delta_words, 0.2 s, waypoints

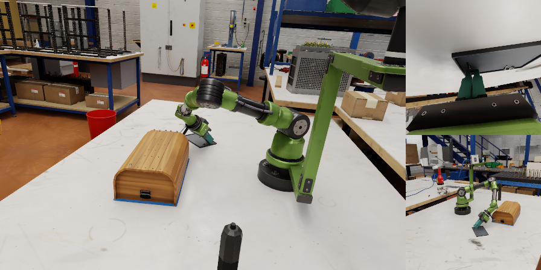R 61 472 1131, 54 70 46, -65 0 76, 6. Camera 493, 2 37 93, 100 -7 0

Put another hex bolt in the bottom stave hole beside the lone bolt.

R up 15 near 1 tipnear 1 ccw 1 close 6
